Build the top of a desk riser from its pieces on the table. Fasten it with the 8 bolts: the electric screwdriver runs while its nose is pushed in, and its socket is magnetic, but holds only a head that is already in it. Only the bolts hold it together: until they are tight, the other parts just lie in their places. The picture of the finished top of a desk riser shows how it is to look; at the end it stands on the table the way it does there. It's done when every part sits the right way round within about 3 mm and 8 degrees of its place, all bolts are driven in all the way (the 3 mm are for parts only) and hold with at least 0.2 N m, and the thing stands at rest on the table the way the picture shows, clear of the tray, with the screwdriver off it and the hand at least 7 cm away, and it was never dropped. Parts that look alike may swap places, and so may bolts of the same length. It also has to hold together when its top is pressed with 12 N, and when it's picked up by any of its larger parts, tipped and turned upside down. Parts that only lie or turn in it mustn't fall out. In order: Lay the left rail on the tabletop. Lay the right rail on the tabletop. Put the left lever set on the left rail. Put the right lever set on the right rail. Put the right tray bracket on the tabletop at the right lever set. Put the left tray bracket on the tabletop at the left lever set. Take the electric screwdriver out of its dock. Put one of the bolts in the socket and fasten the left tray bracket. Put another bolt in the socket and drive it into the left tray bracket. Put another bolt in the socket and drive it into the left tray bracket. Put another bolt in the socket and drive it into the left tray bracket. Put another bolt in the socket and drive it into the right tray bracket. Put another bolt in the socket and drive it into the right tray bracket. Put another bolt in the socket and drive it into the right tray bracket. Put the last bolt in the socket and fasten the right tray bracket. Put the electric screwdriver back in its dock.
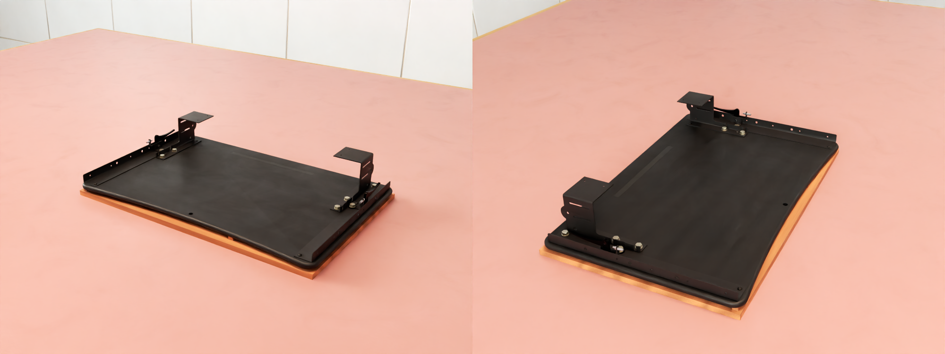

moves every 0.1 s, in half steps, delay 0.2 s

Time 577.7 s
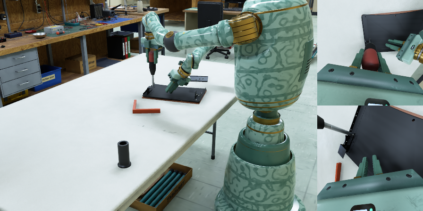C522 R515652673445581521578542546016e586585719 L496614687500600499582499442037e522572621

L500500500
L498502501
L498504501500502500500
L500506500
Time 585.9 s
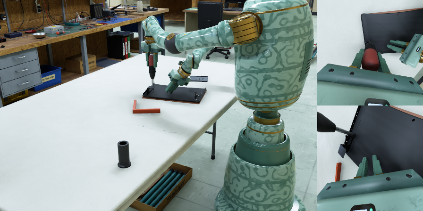C522 R515652673444580521578542546016e586585719 L496619687500600499581499441037e523574621

hold
hold
hold
hold
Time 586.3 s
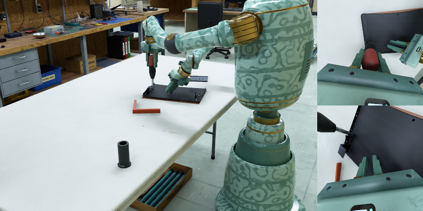C522 R515652673444580521578542546016e586585719 L496619687500600499581500441037e523575621

L500510500
hold
hold
hold
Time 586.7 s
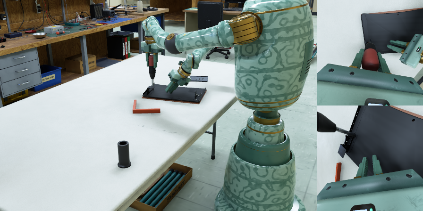C522 R515652673444580521578542546016e586585719 L496620687500600499581499441037e523575621

hold
hold
hold
hold
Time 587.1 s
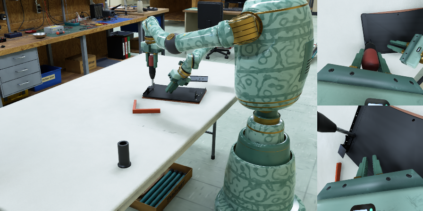C522 R515652673444580521578542546016e586585719 L496620687500600499581499441037e524575621

hold
hold
hold
hold
